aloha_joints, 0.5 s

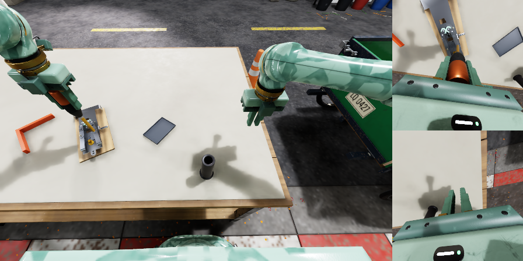R joints 95 43 -92 105 117 -104 94, 492 -193 121, 0 0 -100, 1 -100 0, 14. L joints 93 63 -76 98 129 -121 73, 506 371 193, 0 1 -100, -5 -100 -1, 36. Torso joints 260. Base. Camera 171 -1 524, 58 -1 -81, -1 -100 0
[1.630, 1.104, -1.327, 1.715, 2.247, -2.115, 1.277, 0.32, 1.666, 0.755, -1.601, 1.841, 2.048, -1.811, 1.648, 0.12, 0.260, 0.000, 0.000, 0.000]

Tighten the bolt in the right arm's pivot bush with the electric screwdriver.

[1.618, 1.104, -1.324, 1.712, 2.235, -2.102, 1.267, 0.23, 1.667, 0.753, -1.601, 1.838, 2.049, -1.812, 1.648, 0.12, 0.260, 0.000, 0.000, 0.000]
